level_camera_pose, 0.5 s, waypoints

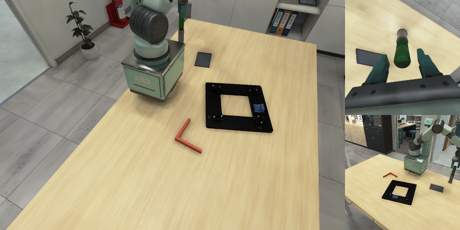R 52 524 1202, 1 100 1, -22 0 98, 62. Camera 743, -1 79 61, 100 1 0
R513631550501600501478500598062

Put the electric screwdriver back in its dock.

R513620550501600500478500598062
